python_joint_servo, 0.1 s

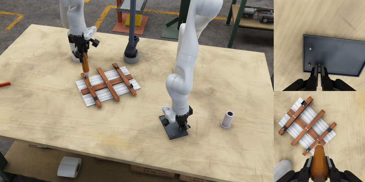R joints 61 6 33 113 -4 62 58, 335 -163 248, 0 1 -100, 99 -12 0, 30. L joints -7 44 -12 102 25 44 32, 491 366 30, -11 15 -98, -80 -60 0, 6. Camera 1254 307 1014, -69 -15 -71, -21 98 0
right.servo_j([1.060, 0.105, 0.581, 1.972, -0.071, 1.082, 1.007])
right.gripper.move(0.030)
left.servo_j([-0.121, 0.770, -0.215, 1.783, 0.431, 0.768, 0.551])
left.gripper.move(0.006)

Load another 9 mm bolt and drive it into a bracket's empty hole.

right.servo_j([1.061, 0.104, 0.581, 1.970, -0.070, 1.085, 1.006])
right.gripper.move(0.000)
left.servo_j([-0.213, 0.746, -0.261, 1.847, 0.408, 0.659, 0.610])
left.gripper.move(0.008)
